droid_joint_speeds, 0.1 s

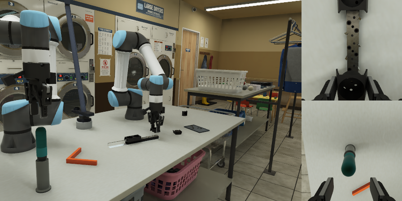R joints -31 -9 109 100 90 60, 491 -520 1032, 0 0 -100, -100 1 0, 56. L joints 18 11 124 136 90 89, 464 149 827, 3 -1 -100, -95 32 -3, 45. Camera 1199 -854 1196, -60 78 -17, 79 62 4

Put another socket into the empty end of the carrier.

[0.00, 0.00, 0.00, 0.00, 0.00, 0.00, 0.35, 0.00, 0.03, 0.03, 0.06, 0.00, 0.00, 0.57]
